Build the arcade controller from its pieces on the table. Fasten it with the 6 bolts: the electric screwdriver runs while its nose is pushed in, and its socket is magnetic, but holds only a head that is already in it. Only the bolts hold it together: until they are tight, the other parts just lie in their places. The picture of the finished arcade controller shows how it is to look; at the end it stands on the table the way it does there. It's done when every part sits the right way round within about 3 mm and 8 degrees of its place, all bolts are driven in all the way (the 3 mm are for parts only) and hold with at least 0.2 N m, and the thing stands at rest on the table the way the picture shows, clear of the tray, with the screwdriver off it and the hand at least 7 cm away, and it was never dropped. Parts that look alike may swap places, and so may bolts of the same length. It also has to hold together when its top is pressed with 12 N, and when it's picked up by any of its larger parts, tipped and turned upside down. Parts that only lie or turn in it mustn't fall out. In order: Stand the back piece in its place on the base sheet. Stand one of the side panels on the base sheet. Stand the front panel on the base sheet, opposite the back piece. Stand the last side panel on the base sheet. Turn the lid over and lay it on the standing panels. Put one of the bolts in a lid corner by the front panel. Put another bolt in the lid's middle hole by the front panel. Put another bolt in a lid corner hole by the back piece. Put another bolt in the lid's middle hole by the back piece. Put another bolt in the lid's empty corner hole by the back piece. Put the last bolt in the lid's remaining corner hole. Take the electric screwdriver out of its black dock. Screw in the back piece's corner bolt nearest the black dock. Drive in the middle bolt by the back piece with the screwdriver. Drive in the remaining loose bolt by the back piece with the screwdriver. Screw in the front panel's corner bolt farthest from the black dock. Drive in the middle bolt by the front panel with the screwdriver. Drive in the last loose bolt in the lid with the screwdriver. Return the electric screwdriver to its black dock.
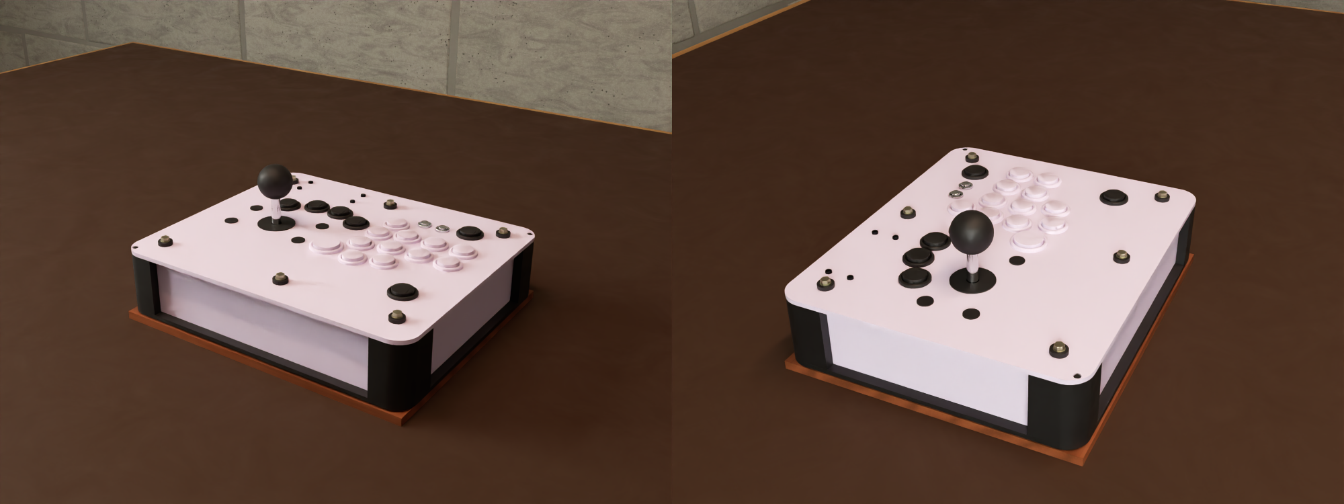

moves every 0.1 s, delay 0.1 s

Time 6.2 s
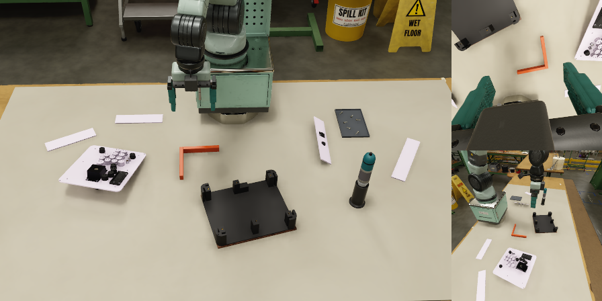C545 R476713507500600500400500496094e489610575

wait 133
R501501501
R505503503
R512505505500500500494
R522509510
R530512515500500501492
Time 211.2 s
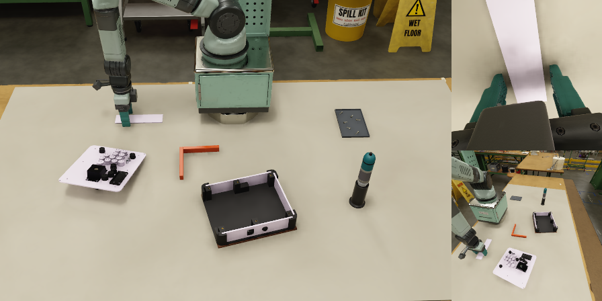C545 R408792587500600500504500400060e417652587

hold
R500500500500500500476
hold
hold
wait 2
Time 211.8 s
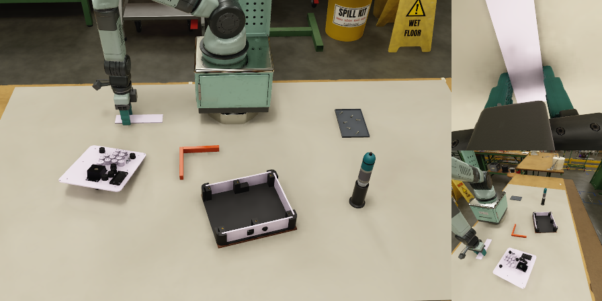C545 R408792587500600500504500400043e417652587

hold
R500500500500500500493
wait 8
R500499500
R500496500
R501492499500501500500
R504489496500502500500
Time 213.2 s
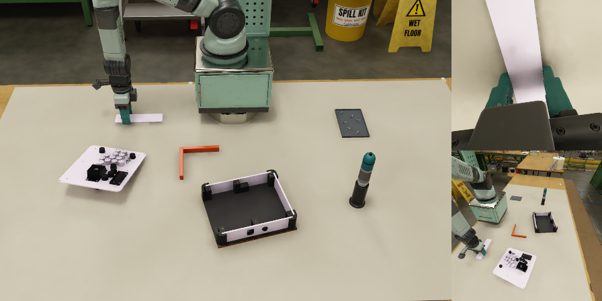C545 R408791587500600500504500400042e417651589

R510487493500504500500
R518486486500506500500
R526486480500509500500
R536488474500512500500
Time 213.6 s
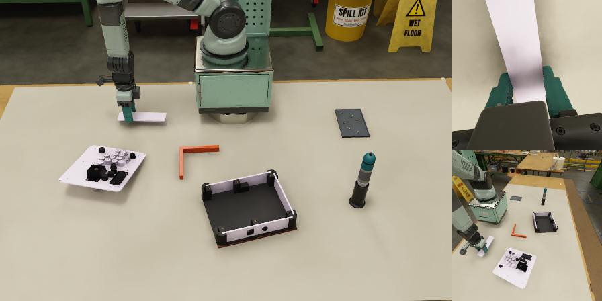C545 R415785582500600500495500400042e424645579

R541490472500515500500
R543490468500517500500
R541490466500519499500
R541491464500520499500
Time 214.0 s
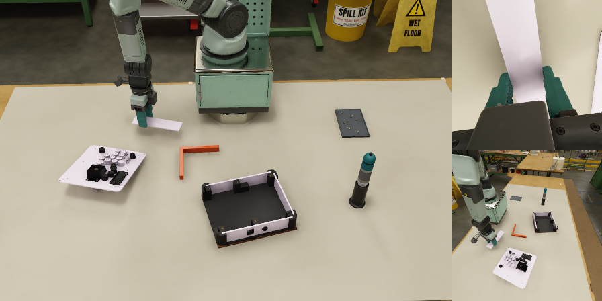C545 R432781569500600500471500404042e438641559

R538491463500521499500
R535490460500520500500
R530489459500520500500
R528489456500520500500
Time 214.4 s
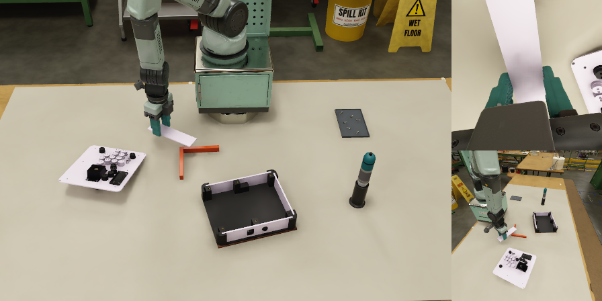C545 R445777555499600500448500415042e448638552

R525490455500519499500
R523491454500517499500
R521492453499516500500
R522493451499516500500
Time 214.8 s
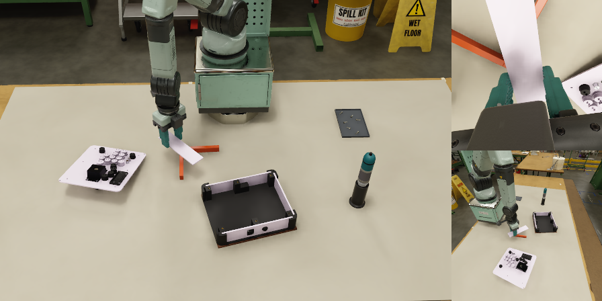C545 R455773536500600500427500432042e459634548

R522494453500514500500
R523494453500513500500
R524495454500512500500
R525495454499512500500
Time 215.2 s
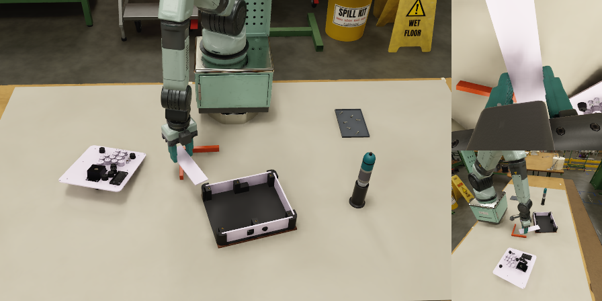C545 R465771517499600500415500448042e470634543

R527494454499511500500
R528494454500511500500
R528495457500510499500
R526498462499509500500
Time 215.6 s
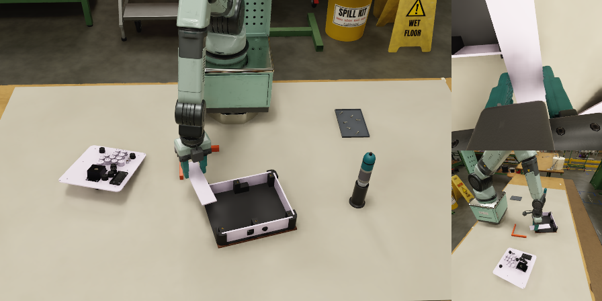C545 R477768495500600500407500464042e483638535

R522502469499507500500
R517505476500505500500
R510506484
R505506493500501500500
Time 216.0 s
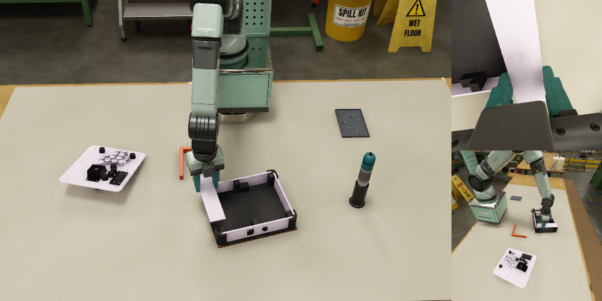C545 R484769486500600501404500471042e488642531

R501506498
hold
hold
hold
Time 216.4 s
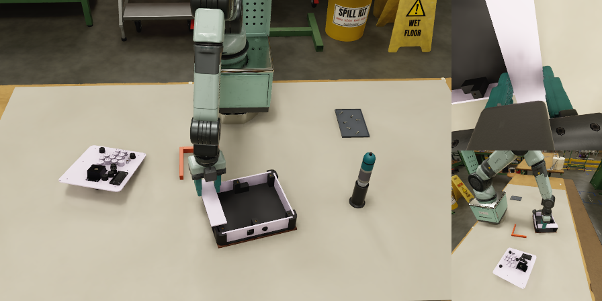C545 R485771485500600500404500472042e489644530

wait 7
R501502500
R501506500
R501511501
R501515501
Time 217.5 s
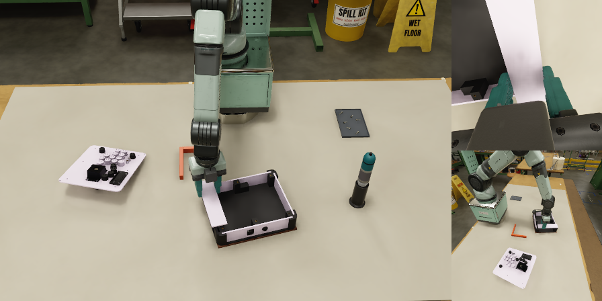C545 R485773485500600500404500472042e489646529

R501514501
R500512500
R500508500
R500505500
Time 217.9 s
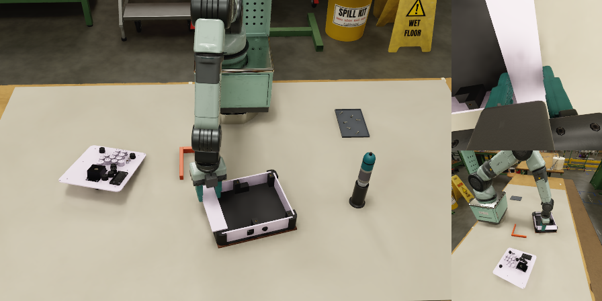C545 R485778485500600500404500472042e489649526

hold
hold
R500501500500500500500
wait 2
R500501500500500500517
hold
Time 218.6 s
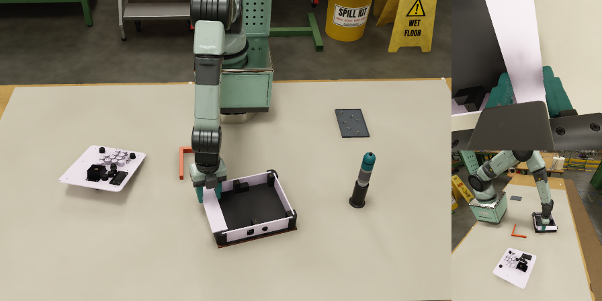C545 R485779485500600500404500472042e489650526

hold
R500500500
hold
R500500500501500497500
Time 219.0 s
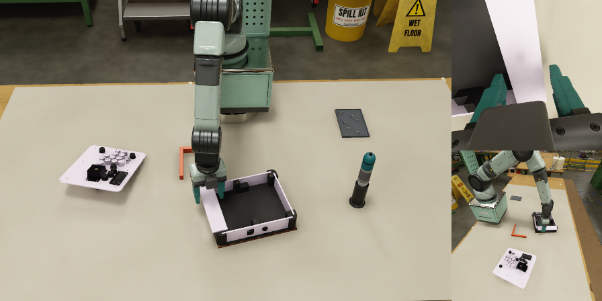C545 R485779485500600500404500472059e489650526

R500500501502500494500
R499500501503500489500
R500499500504500485500e460509502
R499498500506500479500
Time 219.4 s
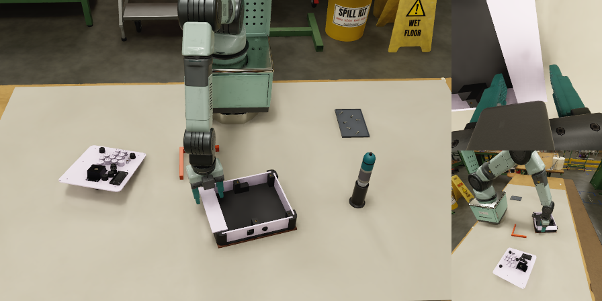C545 R485779485511599503405511472059e482651526

R501498500507500476496
R499498500507500474500
R500498500508500473490
R500499500508500472500
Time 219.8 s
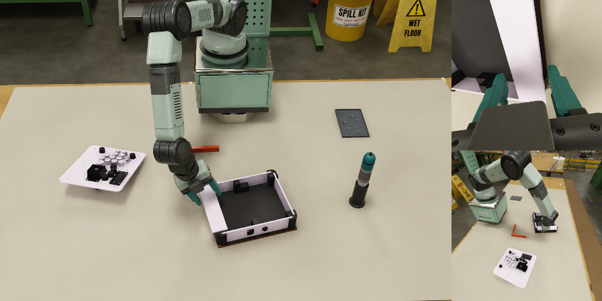C545 R485778485547587514416549475049e456664529

R501499500508500473494
R500500500508500473500
R500500500507500473492
R500500500507500473500
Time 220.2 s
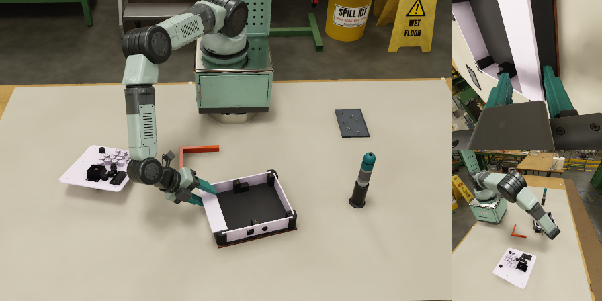C545 R485778485573565522438576482037e446679529

R500500500508500474495
R500501500508500476500
R500501500506500480500
R500501500504500486500
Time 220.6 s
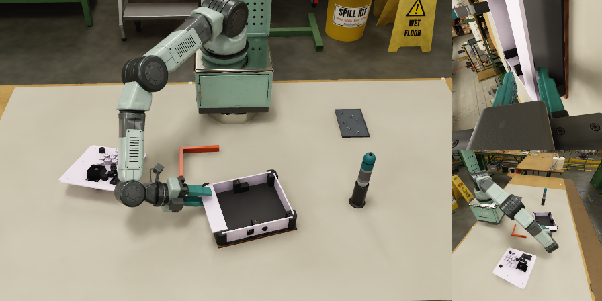C545 R485778485591530527471595491030e442707530

R501500500503500490469
R501500500502500495500
hold
hold
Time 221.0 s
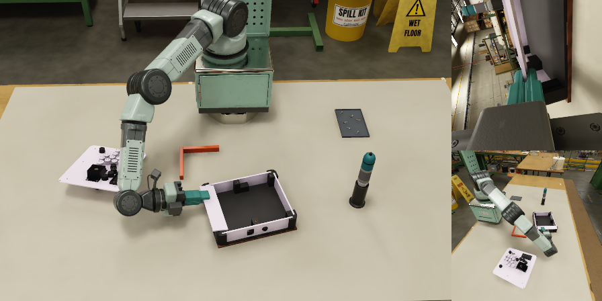C545 R485778485594521528480598494003e443713531

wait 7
R500500500
R500497500
R500492501
R500487500499500502500
R500484500498500505500
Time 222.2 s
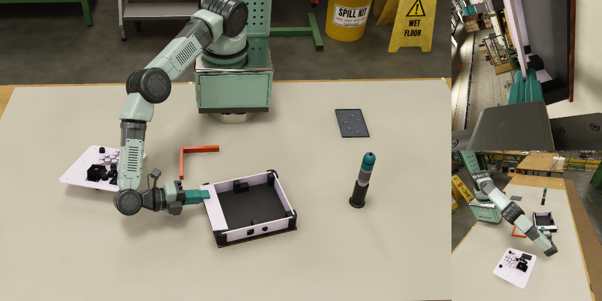C545 R485776485594521528479598494003e442712531

R499483500497500512500
R500484501495500519500
R500487501493500526500
R499491501492500531500
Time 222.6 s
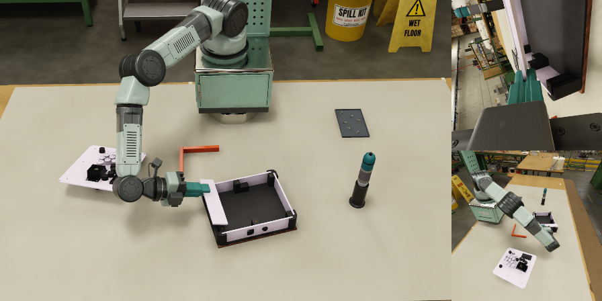C545 R486769485587541526460591489003e440687531

R498493500491500534500
R498493500491500535500
R499494501491500536500
R499494501491500536500
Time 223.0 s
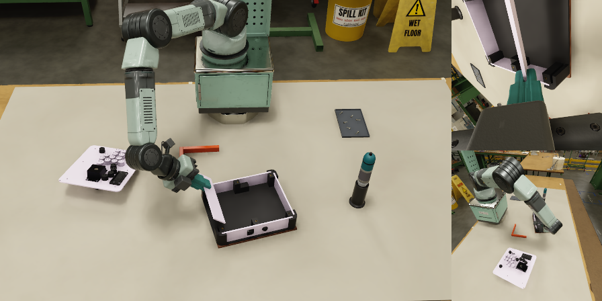C545 R485767486563575519427566480003e449665532

R499494500492500534500
R498495500492500531500
R499499500493499527500
R499503499495499521500
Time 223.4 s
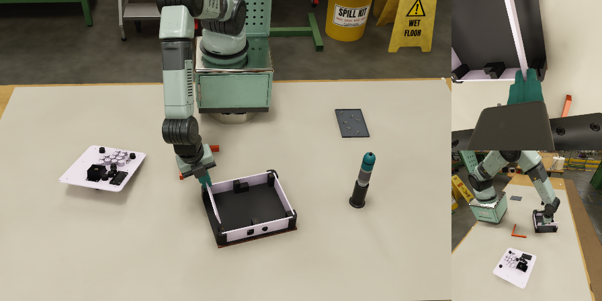C545 R484764486515599507405517474003e478642533

R500508499497500513500
R500509500498500506500
R499509500
R500507499500500501500
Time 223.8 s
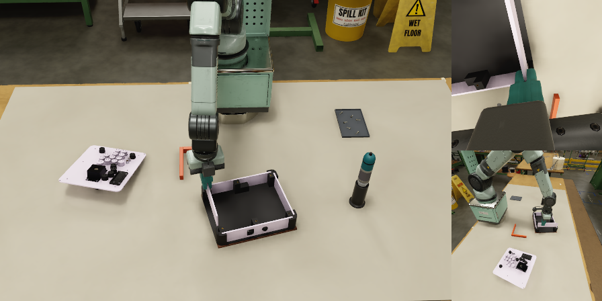C545 R484767486499600503404500473003e487642531

hold
hold
hold
hold
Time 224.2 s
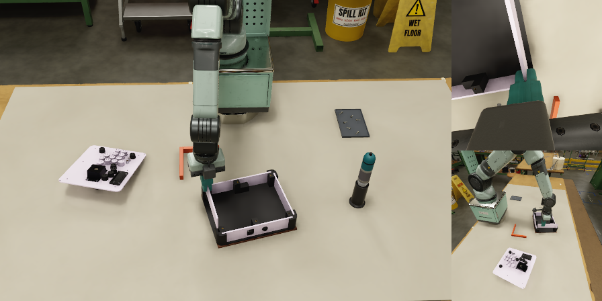C545 R484769485499600503404499474003e488643531

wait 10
R500501500501500500500
R500503499502500500500
R500505499502501500500
R500505499
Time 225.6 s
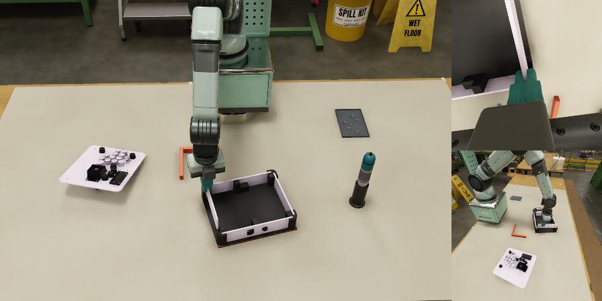C545 R484769485499600505404500474003e488644530

R500505500501500500500
R500504500
R500503500501500501500
R500502500501500501500
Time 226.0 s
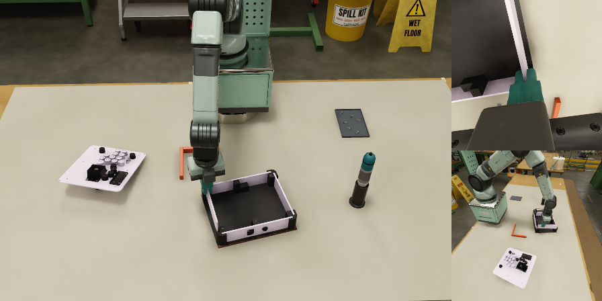C545 R484771485499600506403500474003e488646529

R500503500
R500503501502499500500
R500502501502498500500
R501502501502497500500
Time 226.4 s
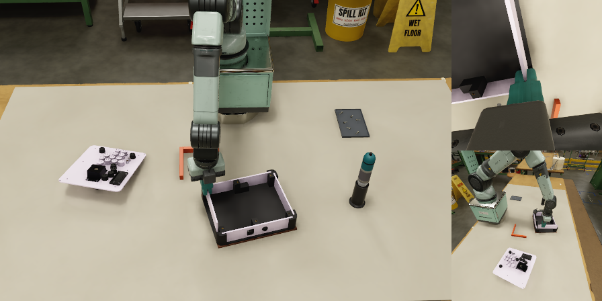C545 R484772485498600506404500473003e488646529

hold
R501503502502498500500
R501503502502498500500
R501502502502497500500
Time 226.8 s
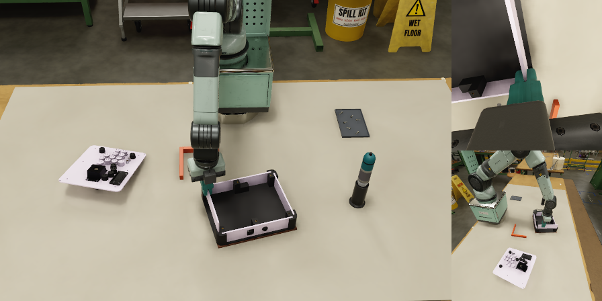C545 R484772485498600505404500471003e488646528

R500502501501498501500
R500502499
R500503499499500499500
R500502499
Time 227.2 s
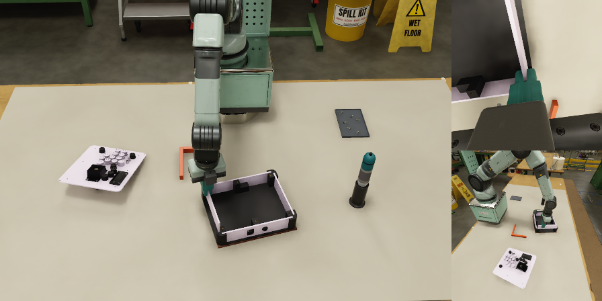C545 R484773485498600506405500470003e488647528

R500502499499501499500
R500502499498500500500
R500503499
hold
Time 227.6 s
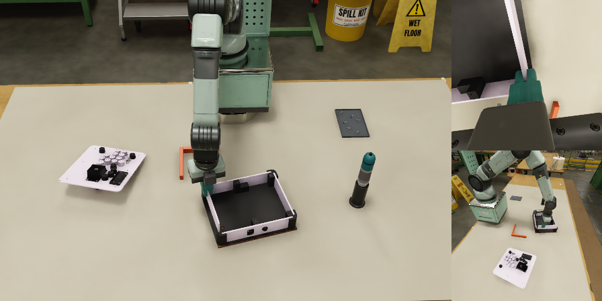C545 R484773485498600505405500470003e487647528

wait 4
R500502499
R500502499498500499500
R501502499
R501502499498501499500
hold
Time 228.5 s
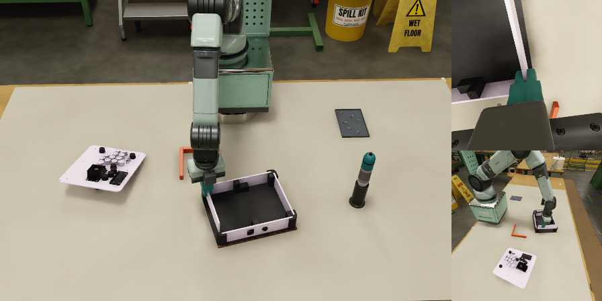C545 R484773485498600505405500470003e487647528

R502501499
R502502499499502500500
R502502499
hold
R501500499499501499500
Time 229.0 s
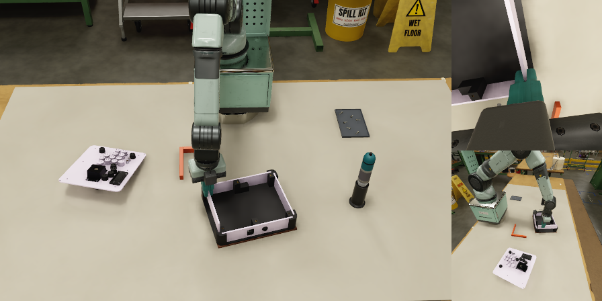C545 R485773485498600505404500472003e488647528

R502500499
R502501499
R501502499
R500502499499500499500
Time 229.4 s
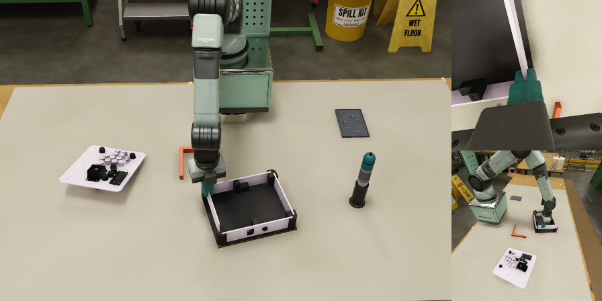C545 R485774485498600504404500472003e488647528

hold
R500500499499499500500
hold
hold
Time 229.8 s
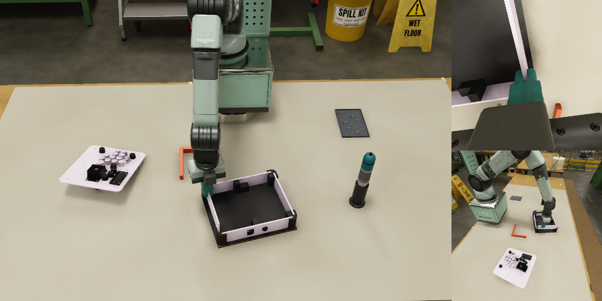C545 R485774485499600504404500472003e487647528

hold
hold
R501502500499500499500
R501504500498500499500
R500506500
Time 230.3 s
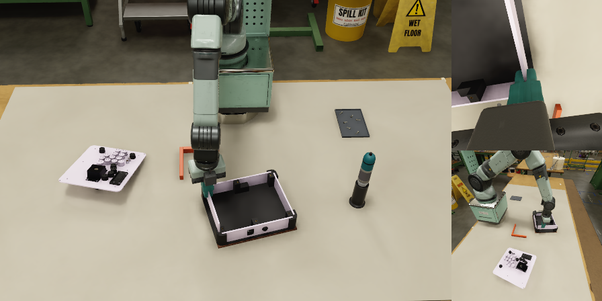C545 R485775485499600503404500472003e487647528

R501506500
R501506500
R501506500
R501506500
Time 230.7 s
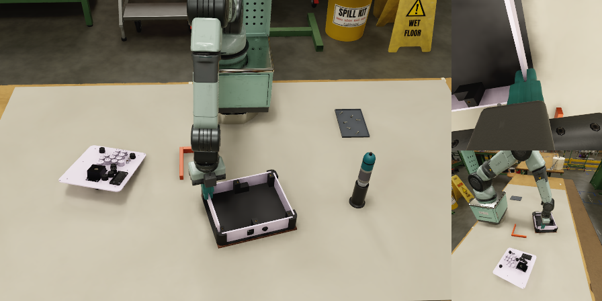C545 R485777485499600502404500472003e487649527

R500506500
R500506500
R500507500
R501506500
